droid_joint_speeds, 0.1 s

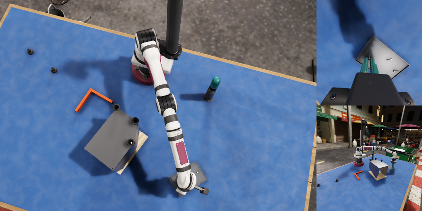R joints -32 77 33 -22 78 110, 500 311 17, 6 4 -100, -98 19 -5, 6. Camera 560 228 1307, -29 -10 -95, -29 96 -1

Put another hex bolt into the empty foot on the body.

[0.06, -0.40, 0.60, 0.21, -0.34, 0.02, 0.96]
